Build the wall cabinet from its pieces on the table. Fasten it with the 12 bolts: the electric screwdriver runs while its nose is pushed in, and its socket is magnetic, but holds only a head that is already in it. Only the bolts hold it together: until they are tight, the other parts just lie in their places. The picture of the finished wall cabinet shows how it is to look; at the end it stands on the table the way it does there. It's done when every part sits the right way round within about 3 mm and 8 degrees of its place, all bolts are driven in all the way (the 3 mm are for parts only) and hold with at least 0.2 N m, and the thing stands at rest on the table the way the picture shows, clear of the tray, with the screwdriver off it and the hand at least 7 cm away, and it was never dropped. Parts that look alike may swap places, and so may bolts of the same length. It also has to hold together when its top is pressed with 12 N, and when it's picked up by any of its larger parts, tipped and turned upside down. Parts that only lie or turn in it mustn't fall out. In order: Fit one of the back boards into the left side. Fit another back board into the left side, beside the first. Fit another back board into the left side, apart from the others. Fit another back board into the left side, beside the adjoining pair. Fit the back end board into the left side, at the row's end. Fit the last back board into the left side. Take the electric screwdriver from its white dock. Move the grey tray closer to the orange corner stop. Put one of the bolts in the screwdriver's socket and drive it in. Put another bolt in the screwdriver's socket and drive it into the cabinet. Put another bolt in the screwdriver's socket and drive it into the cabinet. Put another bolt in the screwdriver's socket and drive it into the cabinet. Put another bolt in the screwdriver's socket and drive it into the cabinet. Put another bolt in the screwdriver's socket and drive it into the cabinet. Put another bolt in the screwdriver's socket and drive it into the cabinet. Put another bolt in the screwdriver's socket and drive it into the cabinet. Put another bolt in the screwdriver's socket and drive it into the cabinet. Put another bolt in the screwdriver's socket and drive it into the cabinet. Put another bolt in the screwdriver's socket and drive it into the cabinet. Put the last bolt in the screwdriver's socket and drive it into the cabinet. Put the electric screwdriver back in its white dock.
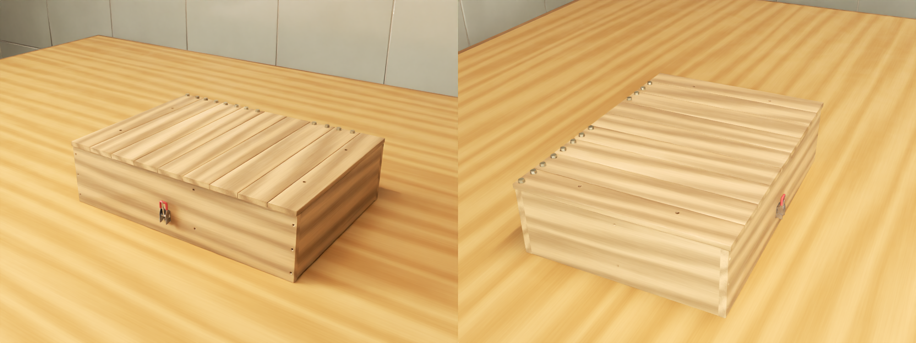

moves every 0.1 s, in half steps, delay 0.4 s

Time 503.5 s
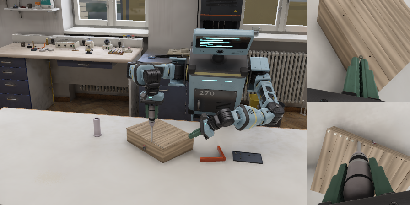C522 R501673620500600500403500526033e478632692 L548701625422559523511478597002e660677644

L499514498
R500508500502502499500 L501512498
L500512500
L502512499
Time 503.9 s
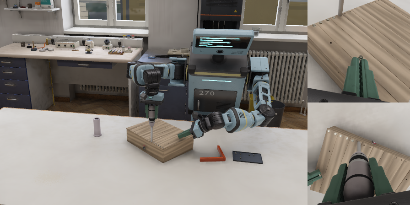C522 R501673620500600500403500525033e478632692 L537703627418552523526498597002e651681646

L501514498
hold
hold
hold
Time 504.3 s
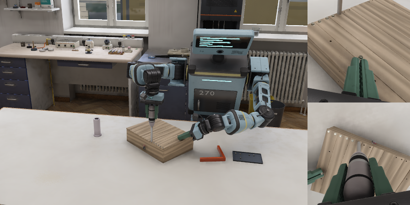C522 R501673620500600500404500527033e478632692 L537704626417550523527500596002e651683647

hold
hold
hold
R498504501
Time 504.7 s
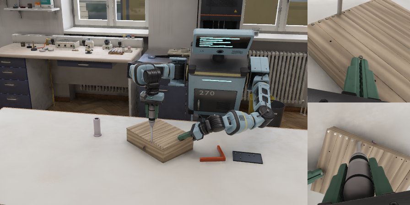C522 R501673620500600499404500527033e478632692 L537705626416550524527500596002e651683647

R498494501
R498484501
R498480501
R501474502
R504470499e506480500 L501512498
R514464498 L501508498
R537464498 L501500498500498500500
